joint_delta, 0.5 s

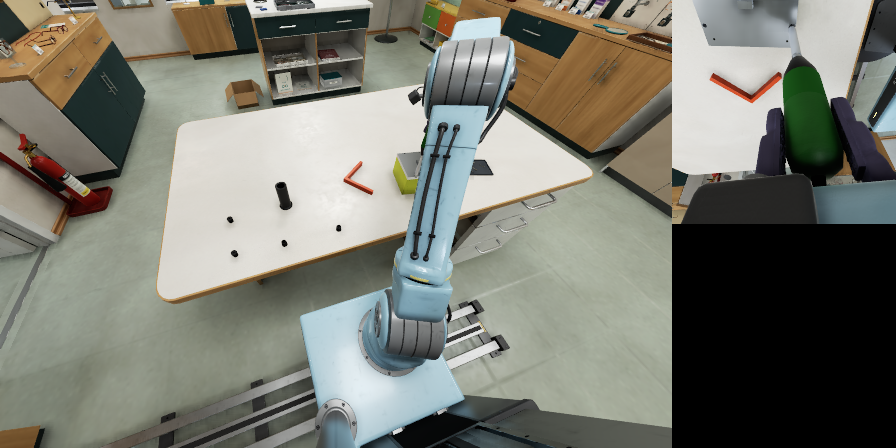R joints 24 33 -19 75 -13 98 11, 522 -292 1021, -1 18 -98, -100 -9 -1, 36. Torso joints 430. Base. Camera 9 163 1407, 55 -17 -82, -30 -95 0

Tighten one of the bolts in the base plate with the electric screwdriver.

R502501501502506496500490
